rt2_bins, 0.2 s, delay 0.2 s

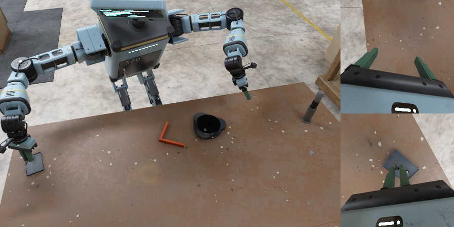R 413 -706 71, 13 -11 -99, -65 -76 0, 14. L 560 436 116, 27 43 -86, 85 -53 1, 101. Base. Camera 1313 -437 1078, -61 32 -73, 47 88 -1

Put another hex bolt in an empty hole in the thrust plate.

0 133 164 128 137 133 123 255 128 128 128 128 128 128 20 128 128 128
